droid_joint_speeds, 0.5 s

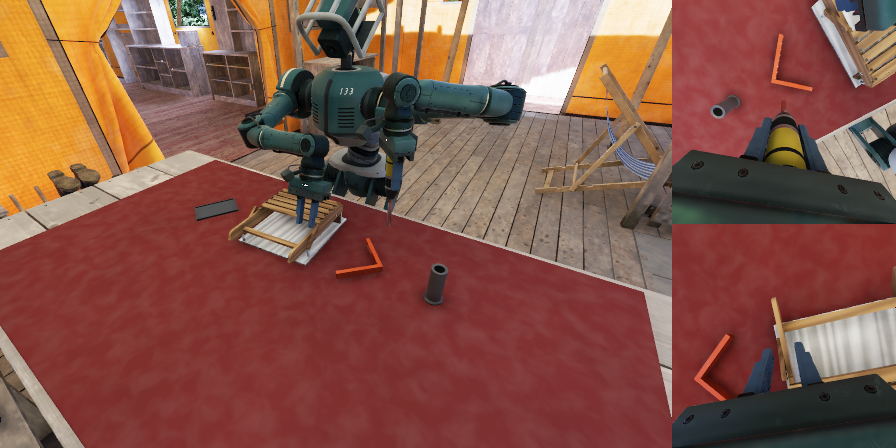R joints 78 -11 -82 74 -123 92 76, 470 148 119, 34 3 -94, 10 -100 0, 30. L joints 132 75 -114 115 -74 101 -7, 369 355 257, 0 0 -100, -71 -70 0, 34. Torso joints 329. Base. Camera 992 627 598, -67 -48 -57, -57 82 -2

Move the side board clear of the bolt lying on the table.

[-0.08, -0.04, -0.08, -0.17, -0.06, -0.15, -0.08, 0.73, 0.00, 0.00, 0.00, 0.00, 0.00, 0.00, 0.00, 1.00, 0.000, 0.000, 0.000, 0.000]
